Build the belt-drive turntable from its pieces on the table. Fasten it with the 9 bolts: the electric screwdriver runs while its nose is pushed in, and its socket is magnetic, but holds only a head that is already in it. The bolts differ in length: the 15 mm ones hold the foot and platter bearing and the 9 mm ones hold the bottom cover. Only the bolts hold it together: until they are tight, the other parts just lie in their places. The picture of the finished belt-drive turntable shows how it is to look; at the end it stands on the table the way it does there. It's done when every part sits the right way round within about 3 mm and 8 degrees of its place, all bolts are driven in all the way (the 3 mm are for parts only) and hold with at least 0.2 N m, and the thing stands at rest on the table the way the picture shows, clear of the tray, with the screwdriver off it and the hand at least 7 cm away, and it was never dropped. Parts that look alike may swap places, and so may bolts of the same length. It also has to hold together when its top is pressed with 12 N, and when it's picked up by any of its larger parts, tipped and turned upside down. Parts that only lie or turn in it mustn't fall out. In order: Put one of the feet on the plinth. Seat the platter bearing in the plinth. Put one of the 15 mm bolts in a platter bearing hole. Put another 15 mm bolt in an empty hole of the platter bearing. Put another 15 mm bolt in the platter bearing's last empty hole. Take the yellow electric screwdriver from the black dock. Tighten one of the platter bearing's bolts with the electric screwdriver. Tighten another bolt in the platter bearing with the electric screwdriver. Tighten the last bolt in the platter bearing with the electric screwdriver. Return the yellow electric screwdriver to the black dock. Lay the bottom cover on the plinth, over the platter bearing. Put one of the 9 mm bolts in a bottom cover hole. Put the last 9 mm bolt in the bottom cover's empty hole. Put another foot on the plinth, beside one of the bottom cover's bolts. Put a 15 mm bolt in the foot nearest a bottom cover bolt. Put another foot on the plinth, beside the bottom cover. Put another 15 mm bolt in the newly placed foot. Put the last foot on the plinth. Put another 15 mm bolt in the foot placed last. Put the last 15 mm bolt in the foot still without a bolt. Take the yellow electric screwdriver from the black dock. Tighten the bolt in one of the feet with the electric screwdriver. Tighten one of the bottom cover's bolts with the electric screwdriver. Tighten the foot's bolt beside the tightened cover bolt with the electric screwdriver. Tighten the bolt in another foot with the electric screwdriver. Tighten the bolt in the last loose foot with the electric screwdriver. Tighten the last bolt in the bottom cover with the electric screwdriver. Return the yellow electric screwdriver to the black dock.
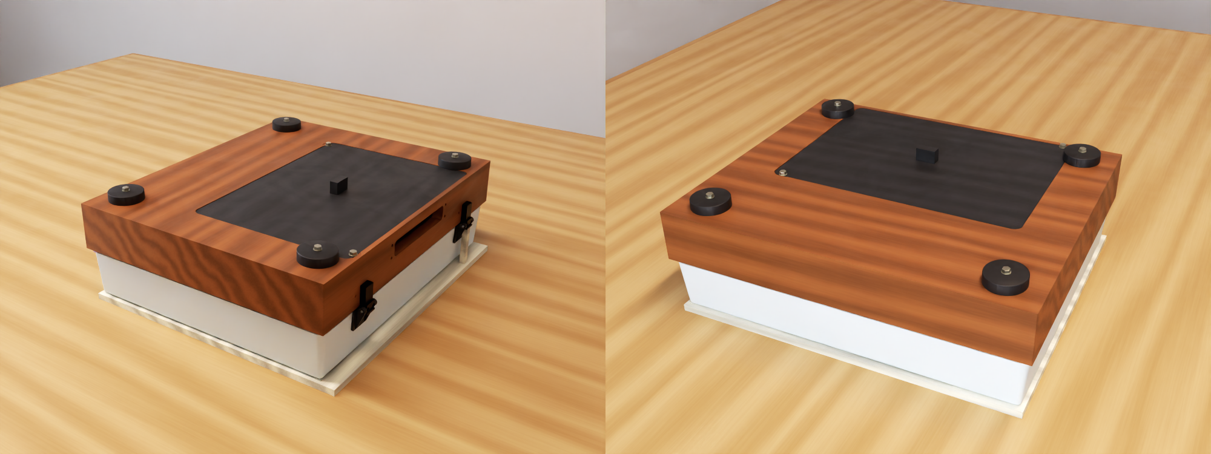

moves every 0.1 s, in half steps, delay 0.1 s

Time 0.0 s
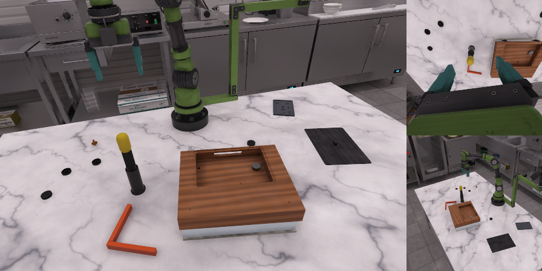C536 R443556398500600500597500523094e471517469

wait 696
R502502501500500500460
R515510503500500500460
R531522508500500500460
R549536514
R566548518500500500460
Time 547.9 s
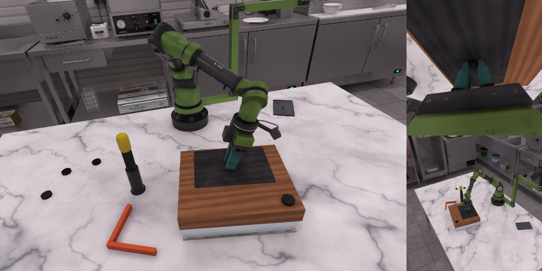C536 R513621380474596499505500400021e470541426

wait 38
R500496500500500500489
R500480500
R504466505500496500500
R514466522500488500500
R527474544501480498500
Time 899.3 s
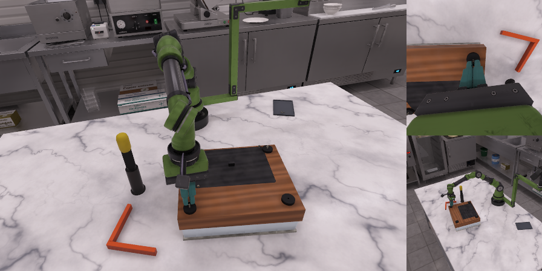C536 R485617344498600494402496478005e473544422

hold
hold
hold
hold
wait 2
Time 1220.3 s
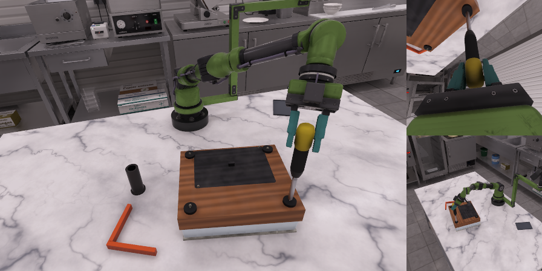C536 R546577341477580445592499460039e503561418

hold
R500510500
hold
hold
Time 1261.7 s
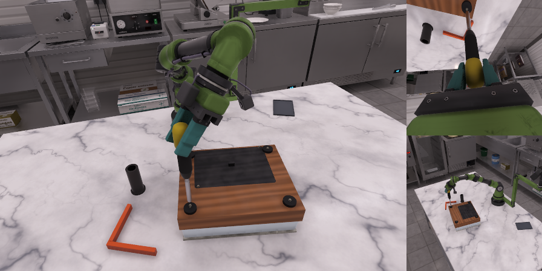C536 R483572340447580472546500411039e473553417

R509510509
R508512506
R505510504
R503508502
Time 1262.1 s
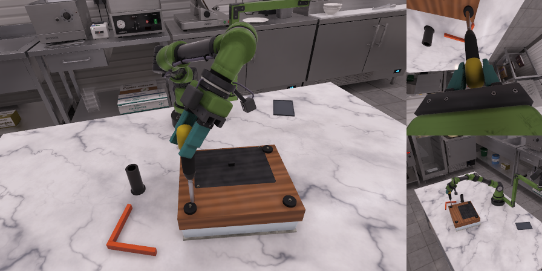C536 R484575342447580472546500411039e471553417

R502508501
R501506498
R498502496
R497500498
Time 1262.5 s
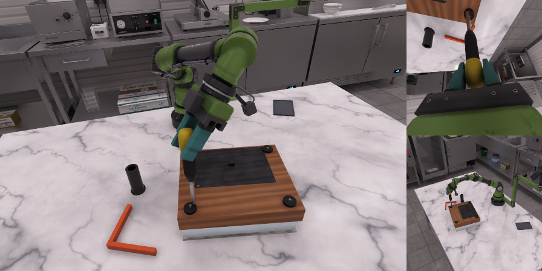C536 R485577342447580472546500411039e470554416

hold
R498498499
R498498499
R498498499
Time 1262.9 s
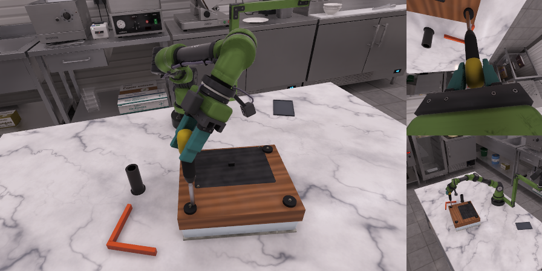C536 R484577341447580472546500411039e470554416

R498500499
hold
hold
hold
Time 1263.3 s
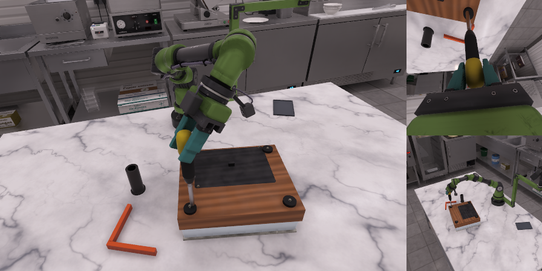C536 R484577341447580472546500411039e470554416

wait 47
R502498501
R503496502
R503494502
R502492501
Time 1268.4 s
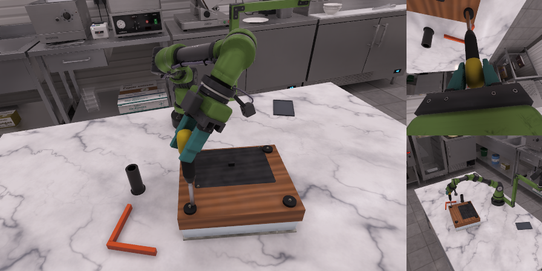C536 R484577341447580472546500411039e470554416

R500490500
R498488499
R497488498
R494488495
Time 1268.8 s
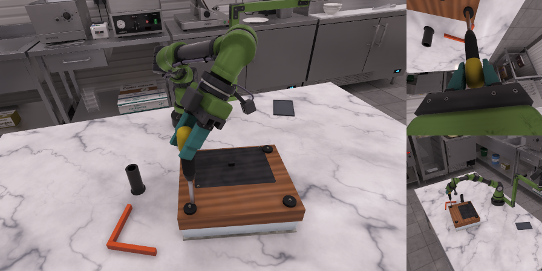C536 R484575341447580472546500411039e471553416

R492490494
R491492491
R495488494
R500486497
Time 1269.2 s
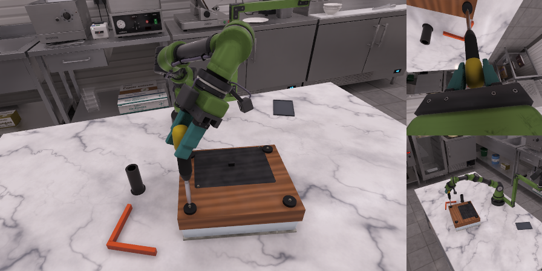C536 R482573340447580473546500411039e472554416

R500488500
hold
hold
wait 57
R502502501
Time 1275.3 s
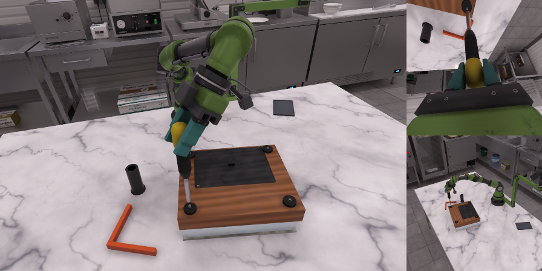C536 R482572340447580472546500411039e473553416

R500504500500502500500
R500508500500506500500
R499512502500508500500
R500512500500506500500
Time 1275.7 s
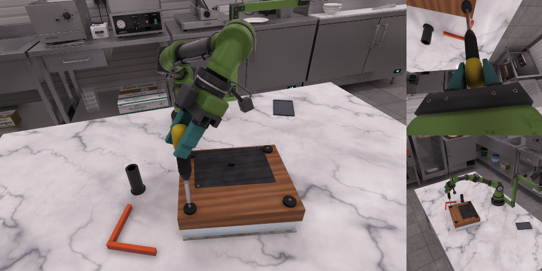C536 R482573340447580473545500410039e474554416

R500510500
R502504501500502500500
R500500500
hold
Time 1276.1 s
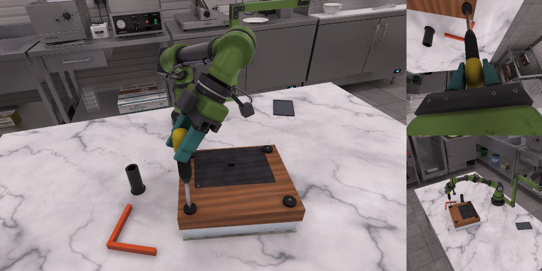C536 R482575340446580475542500409039e474554416

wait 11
R502500501
R502502501
R500502500
R500502500
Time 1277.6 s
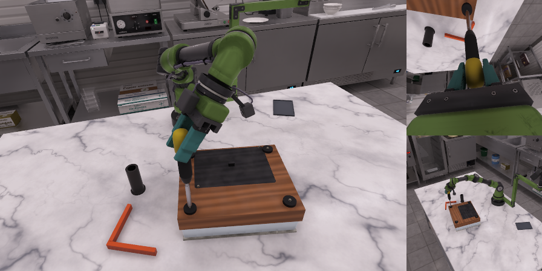C536 R482575340446580475542500409039e474554416

R500502500
R500502500
R500502500
hold
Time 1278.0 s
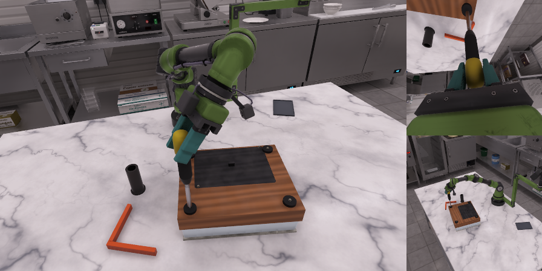C536 R482576340446580475542500409039e473555416

hold
hold
hold
hold
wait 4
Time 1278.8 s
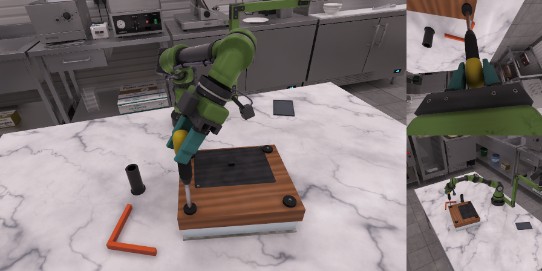C536 R482576340446580475542500409039e473555416

hold
hold
hold
hold
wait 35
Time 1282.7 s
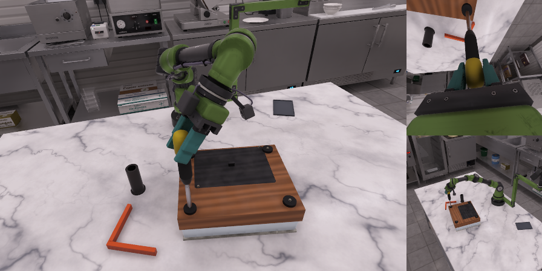C536 R482576340446580475542500409039e473555416

hold
hold
hold
hold
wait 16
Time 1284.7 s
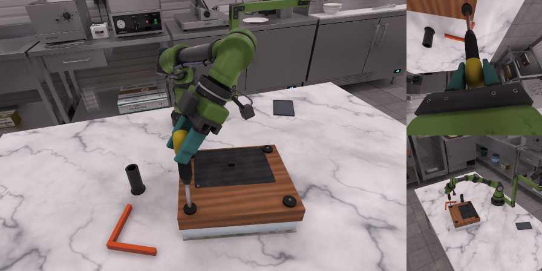C536 R482576340446580475542500409039e473555416

hold
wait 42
R500502500
R499504502
R499508502
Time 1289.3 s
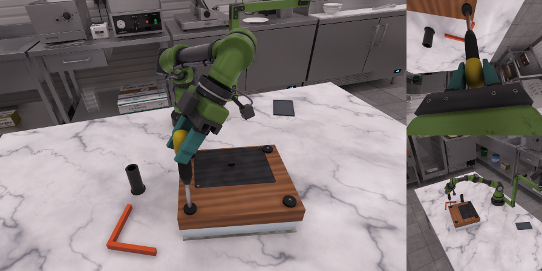C536 R482576340446580475542500409039e473555416

hold
R500508500
hold
hold
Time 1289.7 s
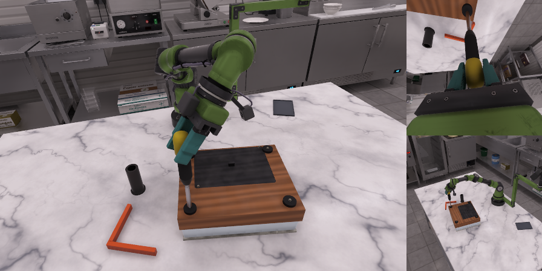C536 R482577340446580475542500409039e472555416

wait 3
R498502499
R498500499
hold
R500500500
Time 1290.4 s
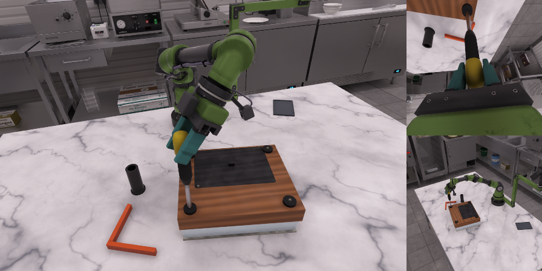C536 R482577340446580475542500409039e473555416

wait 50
R500502500
R500504500
R500508500
R500510500
R498512499
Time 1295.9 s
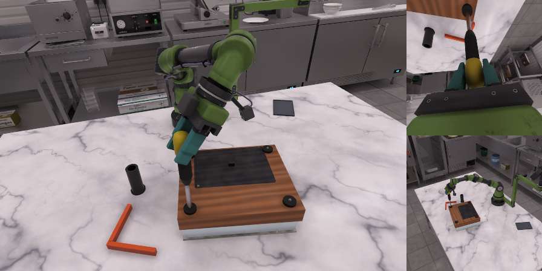C536 R482577340446580475542500409039e472555416

hold
R500510500
hold
R500510500
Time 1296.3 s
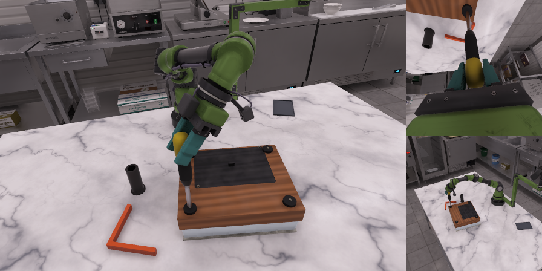C536 R482578340446580475542500409039e472555416

hold
hold
hold
hold
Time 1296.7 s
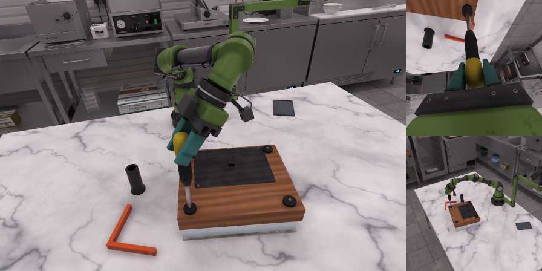C536 R482578340446580475542500409039e472555416

R501510498
hold
hold
hold
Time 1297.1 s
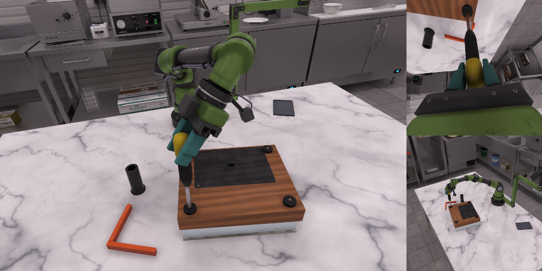C536 R482578340446580475542500409039e472555416

hold
R500510497
hold
hold
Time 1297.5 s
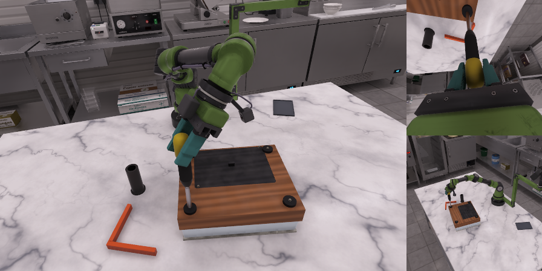C536 R482578340446580475542500409039e472555416

R500510500
hold
hold
hold
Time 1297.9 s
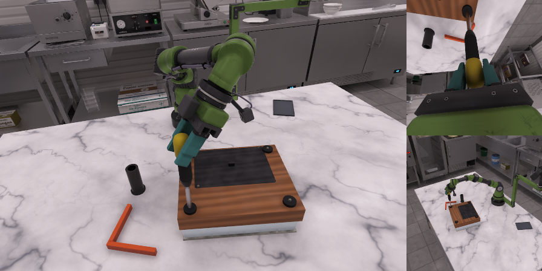C536 R482578340446580475542500409039e472555416

hold
R501510498
hold
hold
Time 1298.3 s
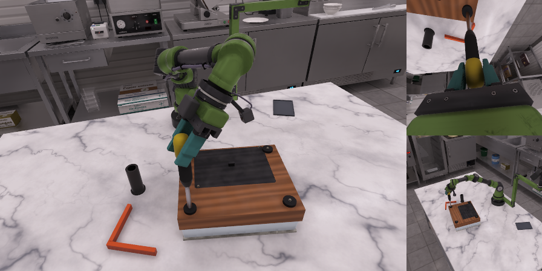C536 R482578340446580475542500409039e472555416

R498510499
hold
hold
R501510498
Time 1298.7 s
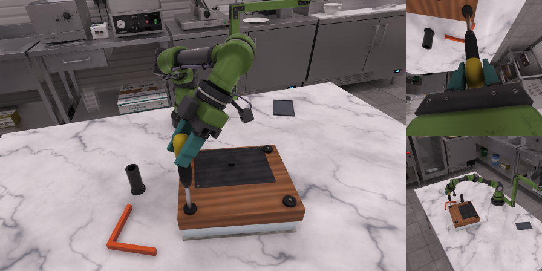C536 R482579340446580475542500409039e471555416

hold
hold
hold
hold
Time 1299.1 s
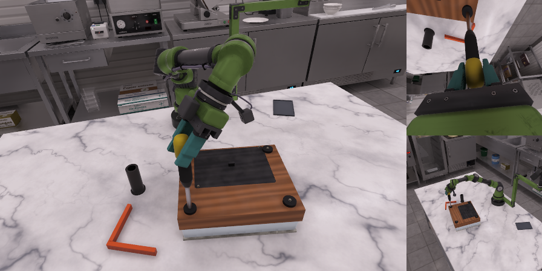C536 R482579340446580475542500409039e472555416

hold
R500510500
hold
hold
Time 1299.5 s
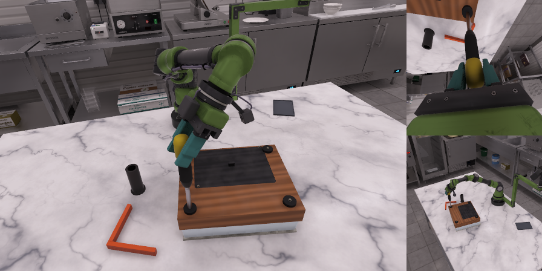C536 R482579340446580475542500409039e471555416

hold
hold
hold
hold
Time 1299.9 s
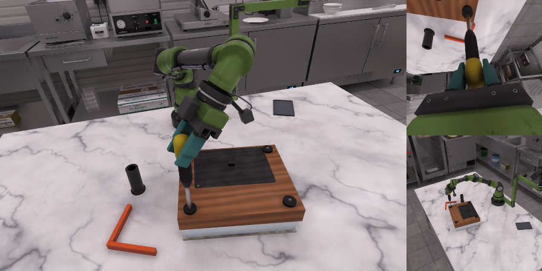C536 R482579340446580475542500409039e471555416

hold
hold
hold
hold
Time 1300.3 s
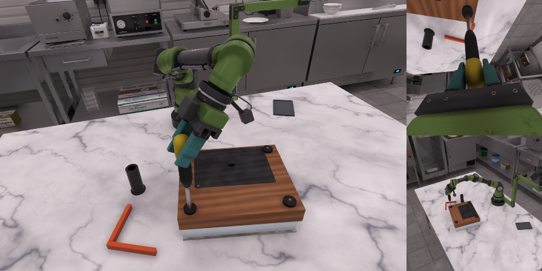C536 R482579340446580475542500409039e471555416

hold
hold
hold
hold
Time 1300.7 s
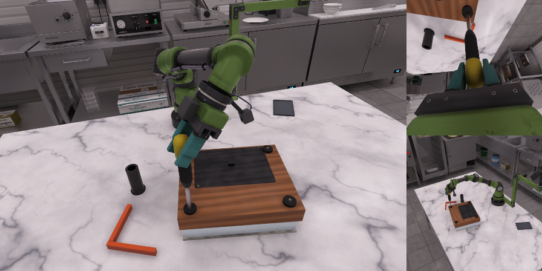C536 R482579340446580475542500409039e471555416

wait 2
R501506498
R501500498
R500494500
R500490500e501504498
R500488500
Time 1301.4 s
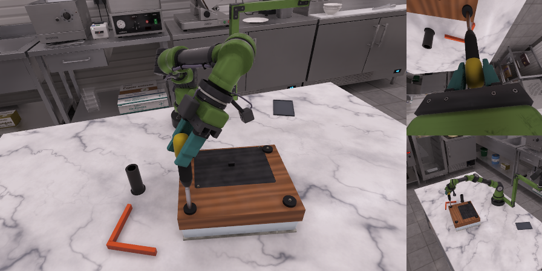C536 R482578340446580475542500409039e472555416

hold
hold
hold
hold
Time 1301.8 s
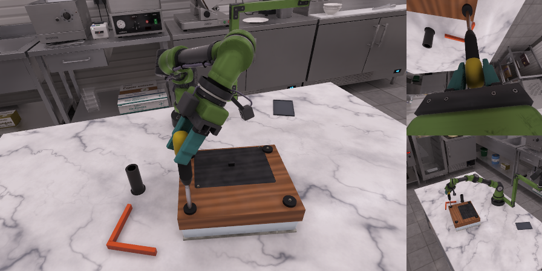C536 R482577340446580475542500409039e473555415

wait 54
R502496501
R500486503
R502476507
R505474524
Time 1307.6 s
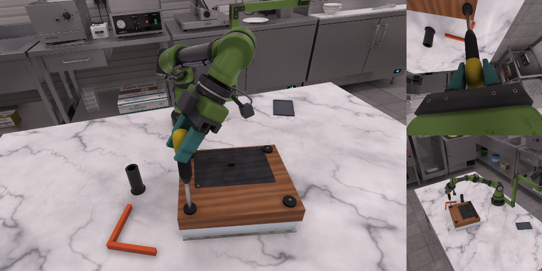C536 R482575340446580475542500409039e473555416

R509476541e479456529
R514484559500502500500
R519494569e476438550
R515502561
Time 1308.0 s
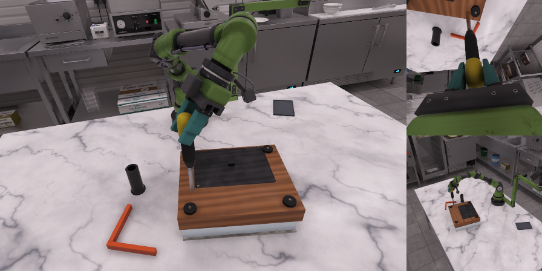C536 R485571350446580475541500409039e469547421

R509506546
R506512526501502498500
R503512510
hold
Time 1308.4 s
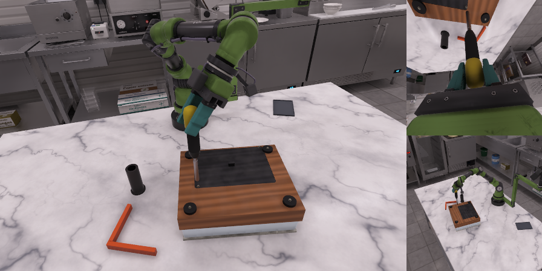C536 R486573358446580476541500409039e465539428

R500502500
hold
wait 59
R502502501
R502506501
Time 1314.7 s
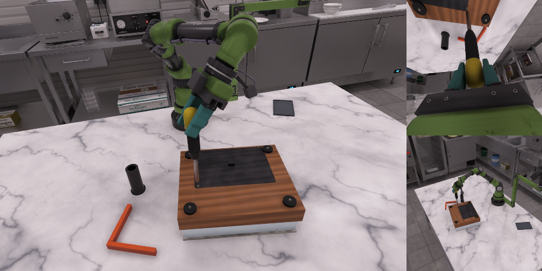C536 R486574358446581476540500409039e465540428

R502510501
R502512501
R502512501
R500510500
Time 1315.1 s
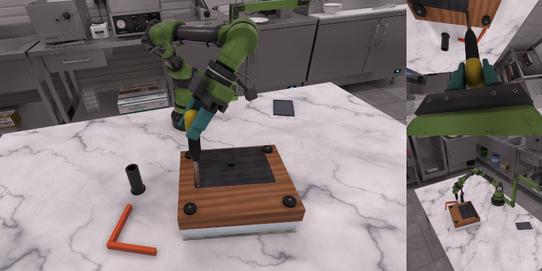C536 R487576358446581476540500408039e465540428

R500508500
hold
R500502500
R501502498
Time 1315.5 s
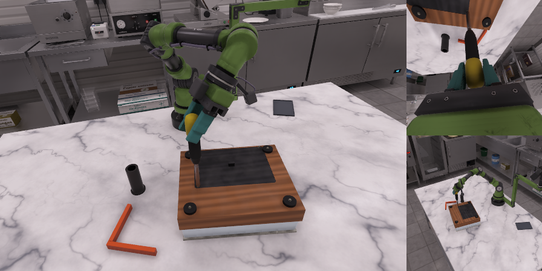C536 R487578358446580476540500408039e464540427

R500504500
hold
R500500500
hold
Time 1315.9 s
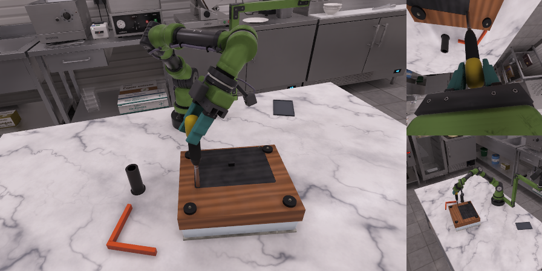C536 R487579358446580476540500408039e464541427

hold
hold
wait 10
R500500500
R500502500
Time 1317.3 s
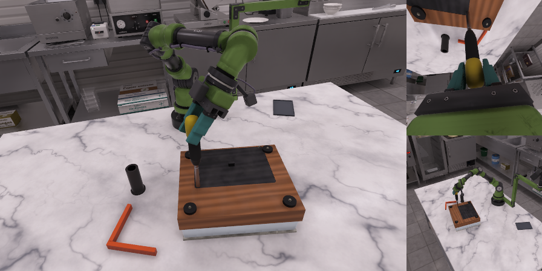C536 R487579358446580476540500409039e464541427

R500506500
R500508500
R500508500
R498510499
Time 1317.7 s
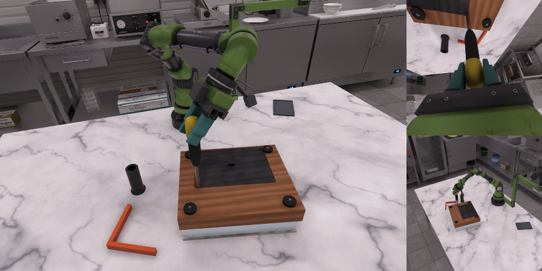C536 R487580358446580476540500409039e464541427

hold
hold
R500508500
hold
